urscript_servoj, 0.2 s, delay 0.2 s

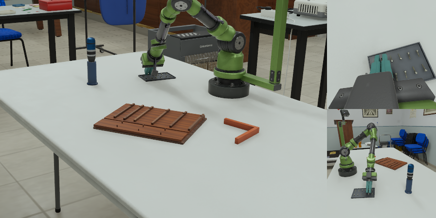R joints -4 51 -60 132 -24 -3 96, 153 -373 29, -21 -67 -71, -95 30 0, 6. Camera 1341 1396 598, -55 -76 -33, -81 58 2
servoj([-0.0678, 0.8982, -1.0448, 2.3050, -0.4195, -0.0462, 1.6822])
rq_move(238)

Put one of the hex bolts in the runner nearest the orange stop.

servoj([-0.0441, 0.5527, -0.9009, 2.2021, -0.6019, 0.3267, 1.4779])
rq_move(255)
